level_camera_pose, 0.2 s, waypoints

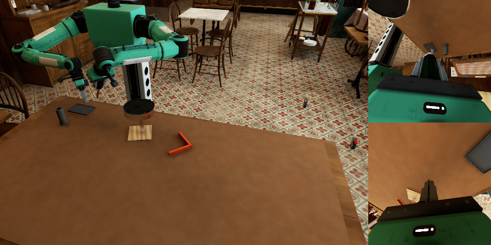R -561 712 1200, 23 93 -30, -37 37 85, 2. L -404 528 1044, -38 79 48, -79 0 -62, 33. Base. Camera 864, 0 59 81, 100 0 0
R360678550523593470463537585002 L399632511462579548421500438033 B500500500

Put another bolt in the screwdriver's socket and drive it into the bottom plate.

R365673544528589464424543548000 L399632511463579548421500438000 B500499500
